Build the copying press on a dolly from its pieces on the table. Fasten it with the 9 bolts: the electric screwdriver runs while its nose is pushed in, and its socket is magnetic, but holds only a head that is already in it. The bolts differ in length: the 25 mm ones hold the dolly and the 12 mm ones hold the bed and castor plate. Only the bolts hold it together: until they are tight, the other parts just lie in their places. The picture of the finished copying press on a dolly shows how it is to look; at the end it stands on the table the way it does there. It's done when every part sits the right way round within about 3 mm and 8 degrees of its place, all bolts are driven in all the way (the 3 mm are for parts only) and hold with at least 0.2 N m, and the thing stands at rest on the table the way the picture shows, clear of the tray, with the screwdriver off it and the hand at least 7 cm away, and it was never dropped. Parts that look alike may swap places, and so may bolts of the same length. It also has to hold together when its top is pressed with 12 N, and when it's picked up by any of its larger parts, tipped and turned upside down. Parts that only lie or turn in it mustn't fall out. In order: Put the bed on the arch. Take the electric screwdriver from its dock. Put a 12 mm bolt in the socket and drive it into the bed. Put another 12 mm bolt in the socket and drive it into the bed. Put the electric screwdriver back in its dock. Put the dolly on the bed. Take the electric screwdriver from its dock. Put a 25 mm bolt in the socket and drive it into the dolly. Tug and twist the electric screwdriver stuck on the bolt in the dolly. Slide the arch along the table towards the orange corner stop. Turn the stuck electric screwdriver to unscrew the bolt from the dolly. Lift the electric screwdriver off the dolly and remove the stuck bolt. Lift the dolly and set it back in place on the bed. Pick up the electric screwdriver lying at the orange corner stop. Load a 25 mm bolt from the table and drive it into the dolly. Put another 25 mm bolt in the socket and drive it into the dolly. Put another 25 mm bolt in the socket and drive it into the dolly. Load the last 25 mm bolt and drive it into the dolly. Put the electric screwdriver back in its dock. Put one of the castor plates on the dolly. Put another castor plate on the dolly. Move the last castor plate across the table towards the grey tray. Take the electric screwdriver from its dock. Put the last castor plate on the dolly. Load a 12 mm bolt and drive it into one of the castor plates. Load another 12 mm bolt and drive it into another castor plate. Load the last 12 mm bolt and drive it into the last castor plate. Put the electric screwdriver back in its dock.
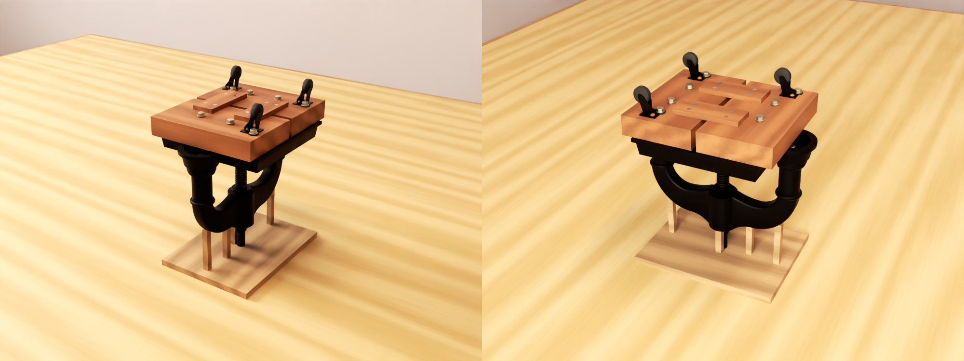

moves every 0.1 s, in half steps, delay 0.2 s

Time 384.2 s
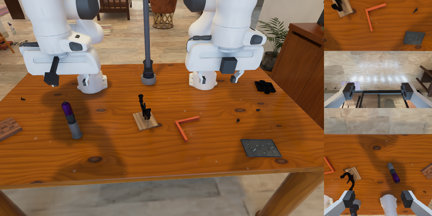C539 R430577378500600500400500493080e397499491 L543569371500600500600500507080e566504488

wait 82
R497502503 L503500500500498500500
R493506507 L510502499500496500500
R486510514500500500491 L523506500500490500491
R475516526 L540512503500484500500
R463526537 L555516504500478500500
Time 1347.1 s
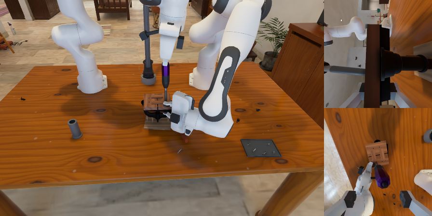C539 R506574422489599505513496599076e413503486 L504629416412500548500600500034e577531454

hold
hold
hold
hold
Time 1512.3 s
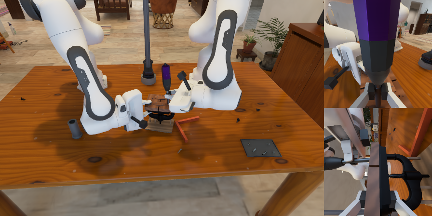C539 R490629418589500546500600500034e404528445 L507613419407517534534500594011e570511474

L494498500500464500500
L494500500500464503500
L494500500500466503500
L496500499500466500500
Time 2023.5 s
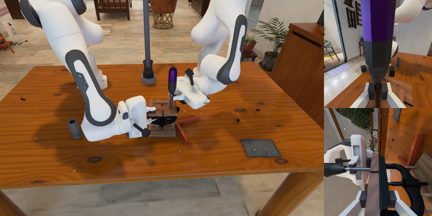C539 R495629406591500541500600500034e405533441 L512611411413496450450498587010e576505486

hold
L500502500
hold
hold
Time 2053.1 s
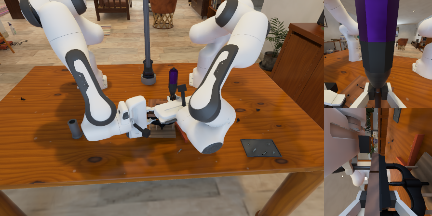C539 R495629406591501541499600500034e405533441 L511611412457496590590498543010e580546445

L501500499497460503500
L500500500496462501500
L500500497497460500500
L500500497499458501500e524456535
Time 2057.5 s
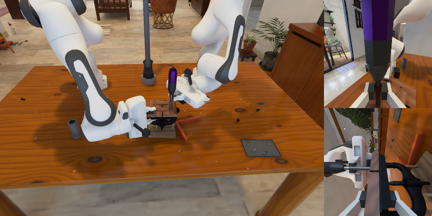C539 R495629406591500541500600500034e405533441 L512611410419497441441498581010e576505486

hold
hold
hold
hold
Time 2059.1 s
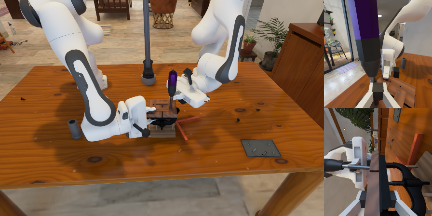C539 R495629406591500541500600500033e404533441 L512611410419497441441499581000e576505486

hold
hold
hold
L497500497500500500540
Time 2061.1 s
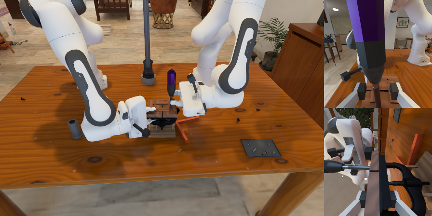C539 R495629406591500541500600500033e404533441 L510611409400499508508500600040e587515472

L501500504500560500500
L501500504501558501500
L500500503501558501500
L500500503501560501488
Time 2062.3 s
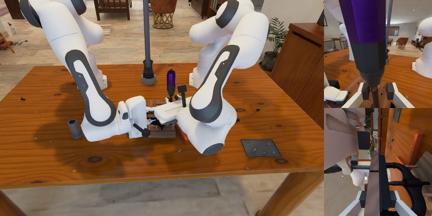C539 R495629406591500541500600500033e405533441 L512611410459497591591498541028e580547445

hold
hold
hold
hold
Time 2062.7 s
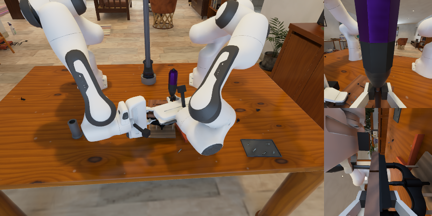C539 R495629406591500541500600500034e405533441 L511611411459497591591498541010e580547445

L501500499499494501500
L501500496499484501500
L501498496497472503500
L501498496497464503500
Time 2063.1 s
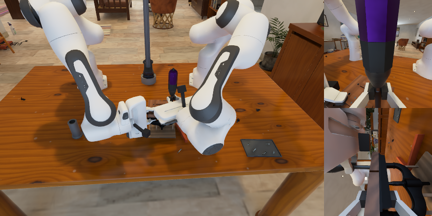C539 R495629406591500540500600500034e405533441 L511611411455496589589497545010e581546445

L500498497497460500500e533454532
L501498496497458500500
L501498496497460500500
L501498493497458500500
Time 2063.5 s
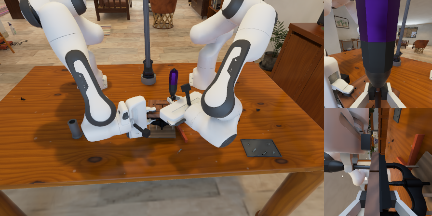C539 R495629406591500540500600500033e405533441 L511611411436496576576497564010e586539450

L503498494496460501500
L503498497497460500500
L504498496497460500500
L504500496496460499500
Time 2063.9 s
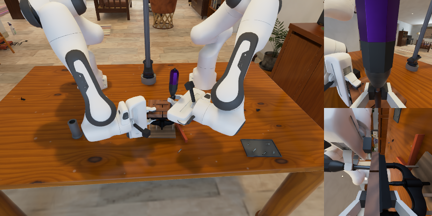C539 R495629406591500541500600500034e405533441 L510611410416495554554497584010e590530457

L504500496497464497500
L504500496499458499500
L504500496497458500500
L504500499497458500500
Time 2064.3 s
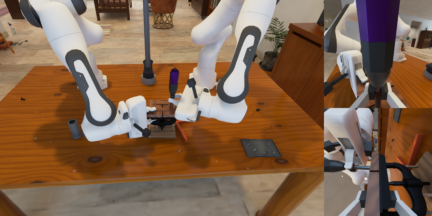C539 R495629406591500541500600500034e405533441 L510611410404496527528497596010e590522465

L506500497497458497500
L506500497497460497500
L506500497499458499500
L506500497499460499500
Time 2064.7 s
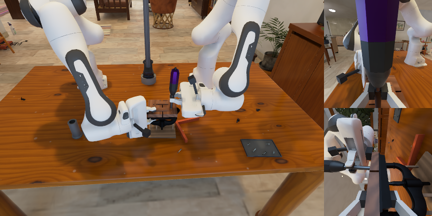C539 R495629406591500541500600499034e405533441 L510611409400496497498497600010e588515472

L506500497497460497500
L504500499497460497500
L504500499499460499500
L504500499499460499500
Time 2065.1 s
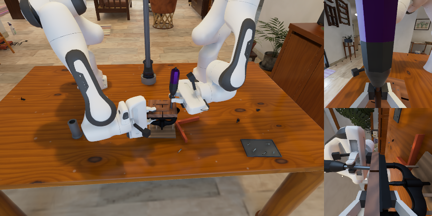C539 R495629406591500541500600499034e405533441 L510611409405496469469497595010e584510478

L506502500500468497500
L504502501500478497500
L504502501497486497500
L504502501497494497500
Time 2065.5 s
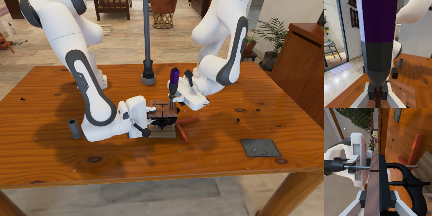C539 R495629406591500541500600500034e405533441 L511611408417496445445496583011e579506484

hold
hold
hold
hold
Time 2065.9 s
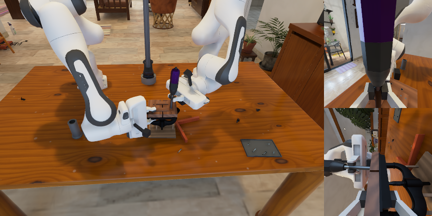C539 R495629406591500541500600500034e405533441 L511611408420496441441497581010e577505485

hold
hold
hold
hold
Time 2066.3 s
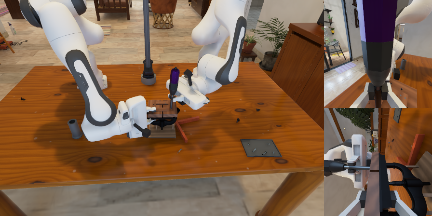C539 R495629406591500541500600500034e405533441 L511611408419496441442496581011e577505485

hold
hold
hold
hold
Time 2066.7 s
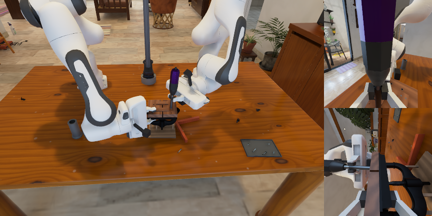C539 R495629406591500541500600500034e405533441 L511611408420496440440497580010e577505485

hold
hold
hold
hold
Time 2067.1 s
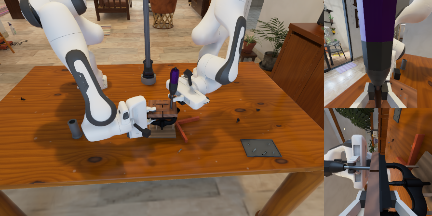C539 R495629406591500540500600500034e405533441 L511611408418496443443496582011e578506485

hold
hold
hold
hold
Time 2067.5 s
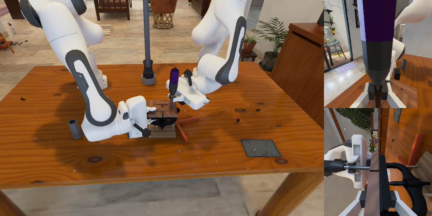C539 R495629406591500541500600500034e405533441 L511611408419496442442496581011e577505485

hold
hold
hold
hold
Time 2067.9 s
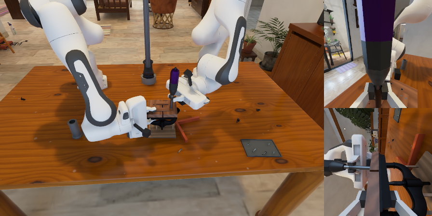C539 R495629406591500541500600500034e405533441 L511611408420496441441497580010e577505485

hold
hold
hold
hold
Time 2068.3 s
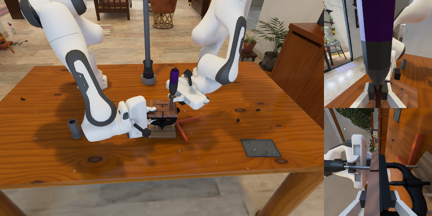C539 R495629406591500541500600500034e405533441 L511611408420496441441497580011e577505485

hold
hold
hold
hold
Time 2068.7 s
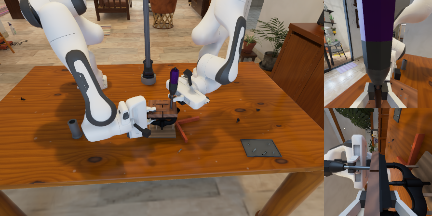C539 R495629406591500541500600500034e405533441 L511611408420496441441497580010e577505485

hold
hold
hold
hold
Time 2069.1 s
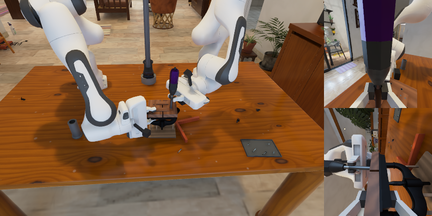C539 R495629406591500541500600500034e405533441 L511611408419496441441497581011e577505485

hold
hold
hold
L503500500497498497529
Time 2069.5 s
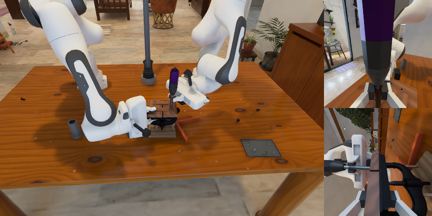C539 R495629406591500541500600500034e405533441 L511611408419496442442496581011e577505485

hold
hold
hold
hold
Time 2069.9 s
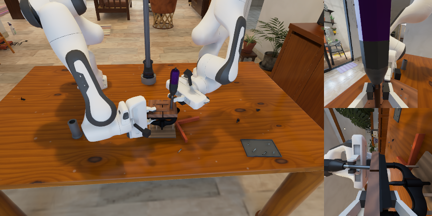C539 R495629406591500541500600500034e405533441 L512611408420496441441497580029e577505485

hold
hold
L497500500500510500500
L497500500499522499500
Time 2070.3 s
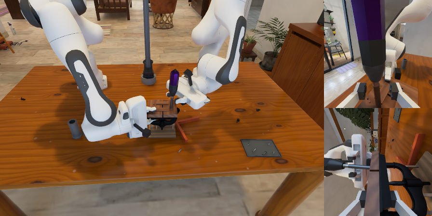C539 R495629406591500541500600500034e405533441 L512611408419496441441498581040e577505485

L499500499499536499500
L497498500499550499500
L497500500499558499500
L499500501500560497500
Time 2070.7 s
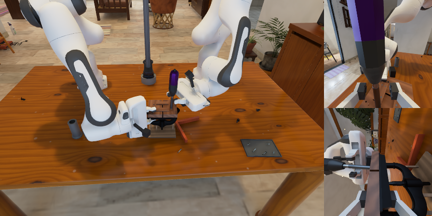C539 R495629406591500540500600500033e405533441 L511611408409497458458499591040e580507482

L501502501500560497500
L501500501499560499500
L500502503499560501500
L499500504499560501500
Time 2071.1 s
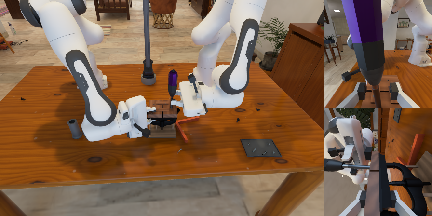C539 R495629406591500541500600500033e405533441 L511611409400498507507500600040e588515471

L500500506499560501500
L503500503499560501500
L503500503500560500500
L503500503500560500488
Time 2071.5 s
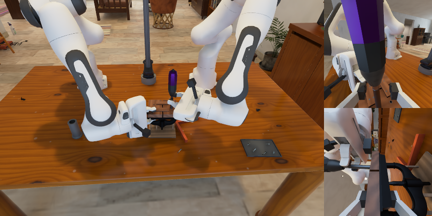C539 R495629406591500540500600500033e405533441 L511611410413498549549501587040e590526460

L503500503500560503500
L503502503501560504500
L500500503500552503500
L499498501500538503500
